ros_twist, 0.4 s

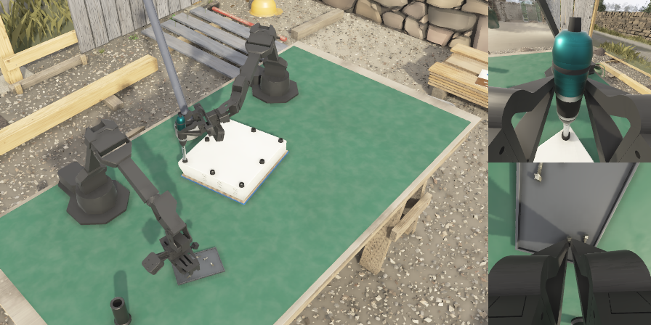R 503 -469 15, 1 0 -100, 99 -12 1, 2. L 173 -166 208, -41 -88 -22, -91 42 1, 31. Camera 1256 -977 1271, -51 53 -67, 73 69 -1

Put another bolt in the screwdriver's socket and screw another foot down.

right_twist: {linear: {x: -0.011, y: 0.016, z: 0.034}, angular: {x: 0.10, y: 0.03, z: -0.01}}
right_gripper: {position: 0.000}
left_twist: {linear: {x: 0.001, y: -0.001, z: -0.008}, angular: {x: 0.01, y: 0.01, z: 0.00}}
left_gripper: {position: 0.027}
